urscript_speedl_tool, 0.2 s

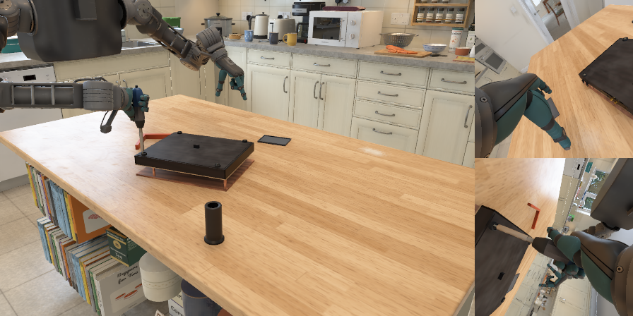R -249 311 1146, 82 34 46, -49 3 87, 0, tips 65 96 78, 21 32 75, 5 29 62, -11 30 63. L -24 333 1414, 0 100 0, -85 0 52, 72, tips 15 13 123, 15 -106 124, 6 -44 75, -10 -40 66. Base. Camera 521, 0 38 92, 100 1 0

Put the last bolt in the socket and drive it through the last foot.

speedl(in_tool([-0.001, 0.005, -0.004, 0.00, 0.00, 0.00]), a=5) # right
rq_move(255) # right
set_thumb([0.000, 0.000, 0.000]) # right
set_index([0.000, 0.000, 0.000]) # right
set_middle([0.000, 0.000, 0.000]) # right
set_ring([0.000, 0.000, 0.000]) # right
speedl(in_tool([0.000, 0.000, 0.000, 0.00, 0.00, 0.00]), a=5) # left
rq_move(64) # left
set_thumb([0.000, 0.000, 0.000]) # left
set_index([0.000, 0.000, 0.000]) # left
set_middle([0.000, 0.000, 0.000]) # left
set_ring([0.000, 0.000, 0.000]) # left
set_base([0.000, 0.000, 0.00])
